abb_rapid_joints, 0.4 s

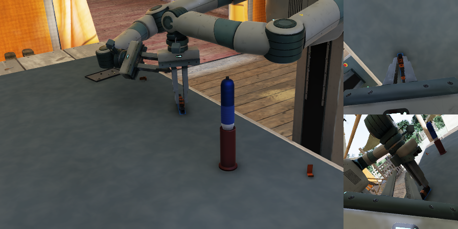R joints 73 25 -84 55 -12 90 -56, 632 -30 150, -50 86 0, 61 35 -71, 26. L joints 81 19 -80 90 -99 97 134, 633 47 51, 0 1 -100, 90 -43 -1, 17. Torso joints 582. Base. Camera 1254 1118 573, -43 -80 -42, -86 50 -6
T_ROB_R: MoveAbsJ [72.9,24.9,-84.4,54.8,-12.1,89.8,-55.6], vmax, fine, tool0;
T_ROB_R: g_MoveTo 26.3;
T_ROB_L: MoveAbsJ [81.2,18.7,-80.5,89.6,-98.9,97.3,134.3], vmax, fine, tool0;
T_ROB_L: g_MoveTo 16.5;
Set_torso [582.0];
Set_base [0.0,0.0,0.0];

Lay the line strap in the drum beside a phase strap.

T_ROB_R: MoveAbsJ [72.9,24.8,-84.4,54.6,-12.1,89.9,-55.6], vmax, fine, tool0;
T_ROB_L: MoveAbsJ [80.4,18.6,-80.9,89.4,-99.6,96.5,134.2], vmax, fine, tool0;
T_ROB_L: g_MoveTo 14.2;
Set_base [0.0,-0.1,0.0];
